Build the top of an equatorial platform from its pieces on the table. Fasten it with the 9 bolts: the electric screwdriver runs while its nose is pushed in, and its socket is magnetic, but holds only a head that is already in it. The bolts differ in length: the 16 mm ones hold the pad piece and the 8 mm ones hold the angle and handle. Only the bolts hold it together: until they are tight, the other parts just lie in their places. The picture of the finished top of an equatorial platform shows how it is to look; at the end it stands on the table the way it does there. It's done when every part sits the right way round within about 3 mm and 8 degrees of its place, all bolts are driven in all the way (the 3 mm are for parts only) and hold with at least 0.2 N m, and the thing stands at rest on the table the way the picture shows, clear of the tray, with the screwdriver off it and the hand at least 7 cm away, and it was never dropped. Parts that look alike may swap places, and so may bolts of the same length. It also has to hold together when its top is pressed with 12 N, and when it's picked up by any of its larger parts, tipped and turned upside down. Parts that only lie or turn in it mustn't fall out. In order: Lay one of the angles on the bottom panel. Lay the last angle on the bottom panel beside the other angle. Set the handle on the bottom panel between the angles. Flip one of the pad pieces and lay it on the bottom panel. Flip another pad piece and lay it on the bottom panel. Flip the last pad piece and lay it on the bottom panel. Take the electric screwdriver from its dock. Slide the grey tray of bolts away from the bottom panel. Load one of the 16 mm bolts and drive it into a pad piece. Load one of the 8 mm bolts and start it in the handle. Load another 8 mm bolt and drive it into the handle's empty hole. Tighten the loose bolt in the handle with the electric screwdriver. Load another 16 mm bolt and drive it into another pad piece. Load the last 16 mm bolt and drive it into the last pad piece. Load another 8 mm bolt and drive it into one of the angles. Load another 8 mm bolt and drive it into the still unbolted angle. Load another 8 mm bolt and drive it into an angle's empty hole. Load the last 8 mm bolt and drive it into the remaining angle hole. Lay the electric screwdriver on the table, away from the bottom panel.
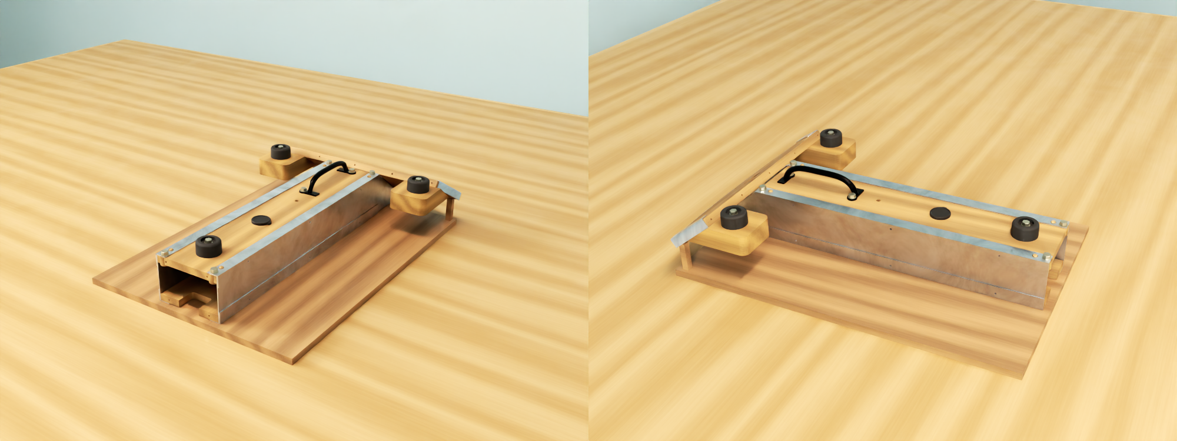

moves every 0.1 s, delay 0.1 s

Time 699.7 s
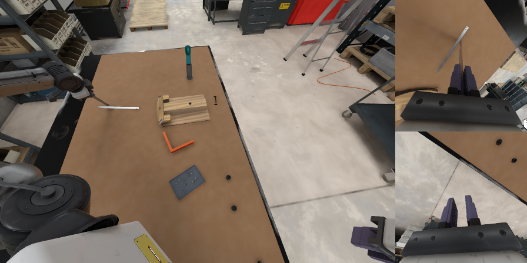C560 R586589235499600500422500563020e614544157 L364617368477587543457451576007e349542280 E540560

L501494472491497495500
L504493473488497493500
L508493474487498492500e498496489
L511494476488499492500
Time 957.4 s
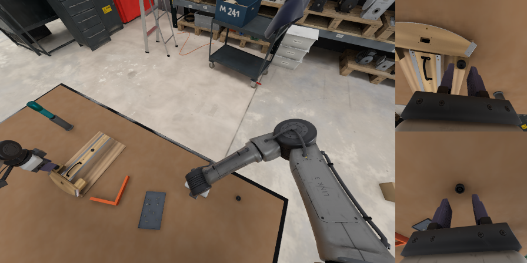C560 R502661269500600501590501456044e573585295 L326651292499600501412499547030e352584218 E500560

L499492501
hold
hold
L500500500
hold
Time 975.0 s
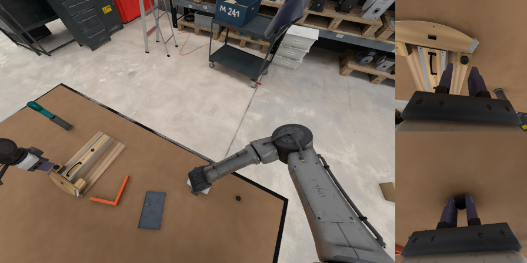C560 R503669273500600501590501456021e574589294 L329647292502600501412502547035e351581217 E500560

R500478500 L539487499500502489500
R500474501500501503500 L545484499501502487500
R500471501500502507500 L547483498501503486500
R500469501499502512500e525483498 L546484498500503486503
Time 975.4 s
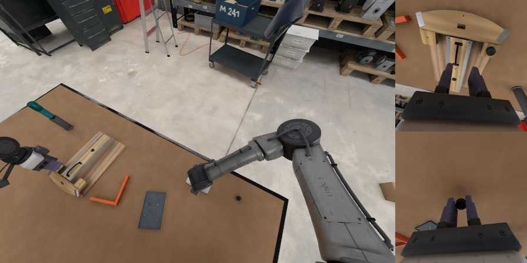C560 R502660273498600501589502455021e576584295 L345641291518598501414515550035e350575214 E500560

R499464503499503518500 L544486498500502487500
R498461505499504523500 L544485498501502487500
R497460506498505527500 L547484497501502486494
R496460506497505529500 L548482497501502486500
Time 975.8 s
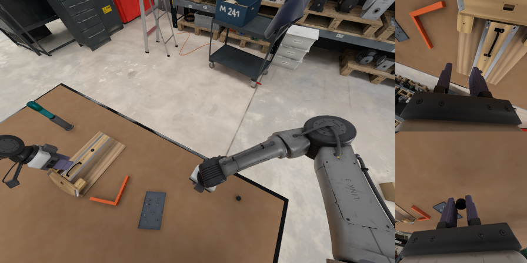C560 R502644274473596501584524451021e591578292 L365634290536593501421530553038e349570212 E500560

R497459508497505529500 L549481497501502486500
R498457509497505530500 L549482498501502485504
R498455508496505531500 L549484498502502485500
R499455507495504532500 L548485497502502486500
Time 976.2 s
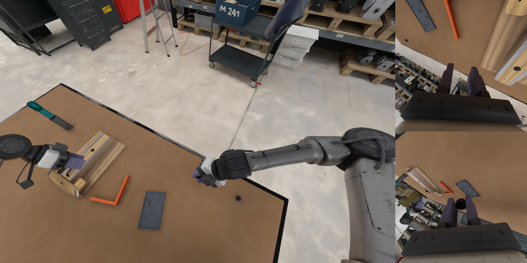C560 R501626277435576500562554444021e611578281 L386627289555584501430545556032e349568211 E500560

R499456507495503531500e526499478 L546485496502502486500
R499459506495502529500 L545485497502502486500
R500462506495502526500e514503486 L543486498502502487500
R501466506495502523500 L542485499501502488500
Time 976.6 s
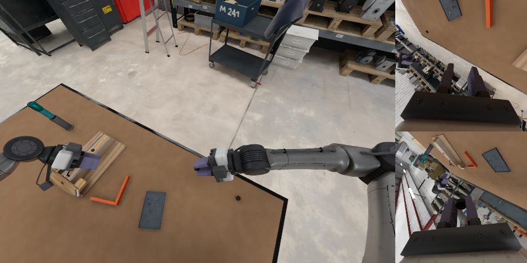C560 R501607280408539499531571436021e623579272 L407621288571571501442556559032e349571212 E500560

R500469505496502521500 L542483499501502488500e502516508
R500473505497501520500 L543481498502501487500
R500480504497501515500 L544480498503501486500
R500489502498501509500 L545481498502501486500
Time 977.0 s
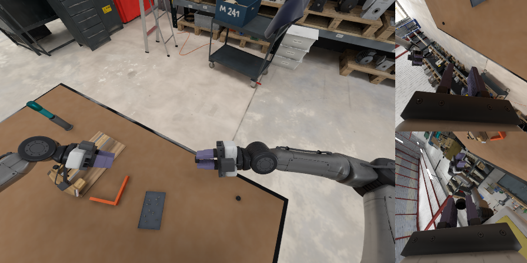C560 R501593282400509500506573432021e626593264 L426613287583556501455564562032e350577215 E500560

R500495501 L547481499502501486500
L546481498503501486500
L545481497503501486500
L545481497502501486500
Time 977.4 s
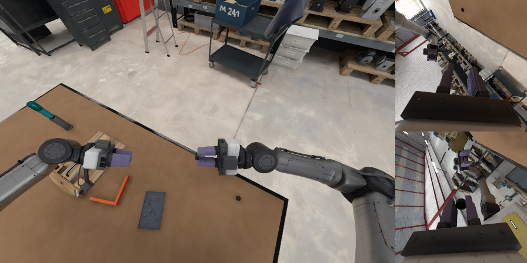C560 R501590283400501501500572430021e625599262 L446605286592538501470570565032e354589221 E500560

L544483498502501487500
L542485498502500487500
L540485497502500487500
L540483496503500488500
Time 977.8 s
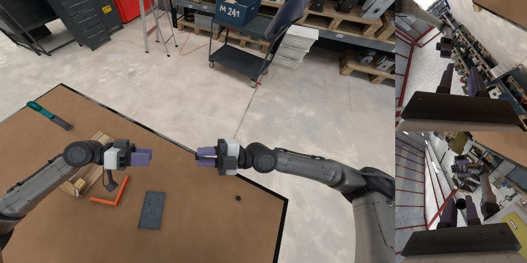C560 R501590283400501501500572430021e625599262 L465597285598519501486572568032e361604230 E500560

L540485497502500490500
L537488498501500492500
L530493498501500495500
L522498498501500497500e513504515
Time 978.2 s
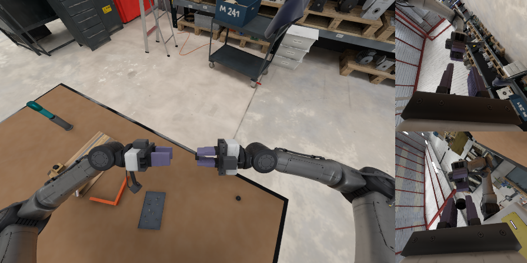C560 R501590283400501501500572430021e625599262 L483591284600503501497572570032e372614241 E500560

L514500499
L508500499
hold
L501501500
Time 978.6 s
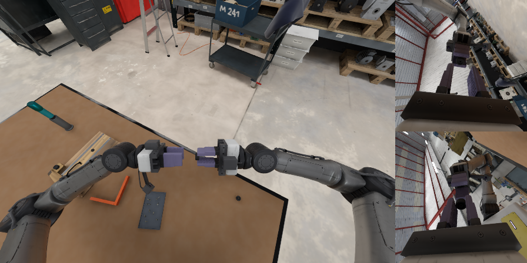C560 R501590283400501501500572430021e625599262 L490590283600500501499571571032e376616246 E500560

hold
L500500500
hold
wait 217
L503500500
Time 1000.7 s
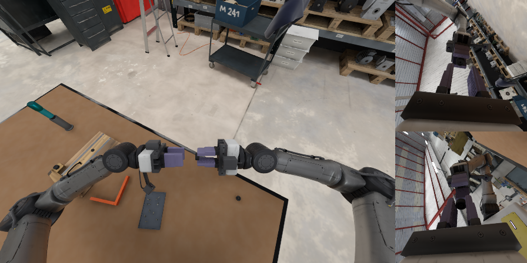C560 R501590283400501501500572430021e625599262 L490590283600501501499571570032e376616246 E500560

L507500500
L513500500
L517500499
L517500499
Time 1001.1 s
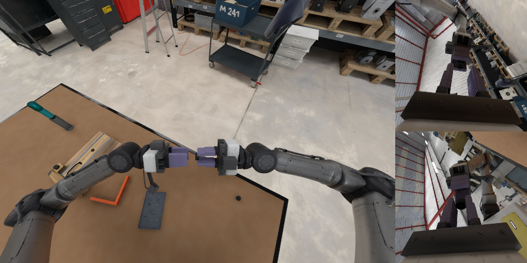C560 R501590283400501501500572430021e625599262 L494590283600500501499571570032e378616249 E500560

L515500499
L510501499
L506500500
hold
